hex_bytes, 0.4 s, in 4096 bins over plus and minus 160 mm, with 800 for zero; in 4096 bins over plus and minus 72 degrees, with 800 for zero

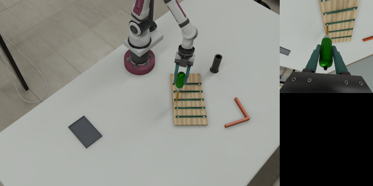R 189 1154 830, -8 94 -34, 97 0 -24, 35. Camera 1345, 0 83 55, 100 0 0

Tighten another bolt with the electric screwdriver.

84D7FC836800800800FFF
